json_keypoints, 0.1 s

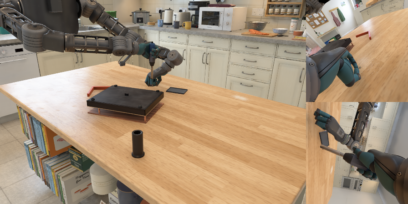R 645 237 250, 80 46 -39, -42 89 18, 0, tips 65 96 78, 21 32 75, 5 29 62, -11 31 64. L 479 342 32, -21 -2 -98, 43 89 -11, 0, tips 18 -41 105, 19 -53 107, 7 -45 63, -11 -43 56. Base. Camera 1432 -708 521, -62 69 -38, 75 67 -1
{"right": {"points": [548.8, 181.8, 296.9, 648.8, 228.3, 248.5, 640.3, 246.0, 252.2], "thumb": [65.4, 96.4, 78.0], "index": [21.4, 31.9, 75.5], "middle": [5.3, 28.7, 62.3], "ring": [-11.3, 30.5, 63.9]}, "left": {"points": [504.4, 344.2, 149.2, 483.7, 350.7, 30.7, 475.0, 332.8, 33.0], "thumb": [18.1, -40.7, 105.3], "index": [19.4, -53.3, 106.9], "middle": [6.6, -44.9, 62.6], "ring": [-10.7, -42.8, 55.6]}, "base": [0.0, 0.0, 0.000]}

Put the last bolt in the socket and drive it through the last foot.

{"right": {"points": [531.1, 166.7, 308.4, 624.4, 219.4, 253.3, 616.6, 236.5, 260.1], "thumb": [64.7, 95.7, 80.0], "index": [21.5, 32.4, 70.2], "middle": [5.0, 32.2, 58.2], "ring": [-11.0, 33.2, 59.9]}, "left": {"points": [507.0, 349.8, 155.3, 478.4, 347.2, 38.4, 472.6, 328.3, 41.9], "thumb": [19.0, -46.7, 101.3], "index": [20.2, -48.6, 104.2], "middle": [6.6, -44.6, 62.8], "ring": [-10.7, -42.8, 55.5]}}
